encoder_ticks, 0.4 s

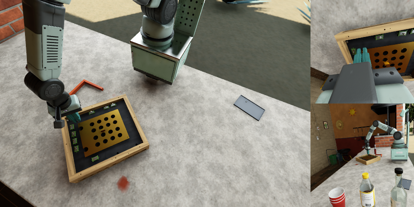R joints 16 53 2 96 -5 31 118, 494 -161 88, -1 -2 -100, -80 60 0, 6. Camera 604 231 644, -51 -19 -84, -44 89 6
2227,2651,2071,3143,1986,2405,3386,6

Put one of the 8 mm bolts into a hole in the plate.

2227,2653,2070,3140,1986,2404,3384,0
